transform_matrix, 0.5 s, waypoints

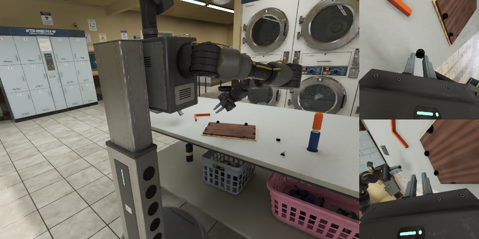R 506 -46 141, 0 74 -67, -4 -67 -74, 14. L 475 232 80, 0 -59 -80, -54 -68 50, 20. Base. Camera -520 -654 492, 70 63 -32, 66 -75 -5
right matrix: 0.999 -0.044 0.001 0.506 -0.031 -0.671 0.740 -0.046 -0.032 -0.740 -0.672 0.141; gripper: 0.014
left matrix: 0.842 -0.540 0.002 0.475 -0.434 -0.678 -0.594 0.232 0.322 0.499 -0.805 0.080; gripper: 0.020
base: 0.000 0.000 0.000

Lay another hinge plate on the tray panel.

right matrix: 1.000 0.003 0.000 0.500 0.003 -0.639 0.769 -0.041 0.002 -0.769 -0.639 0.144
left matrix: 0.442 -0.897 0.007 0.490 -0.583 -0.293 -0.758 0.113 0.682 0.331 -0.652 0.091; gripper: 0.000
base: 0.000 0.000 0.001
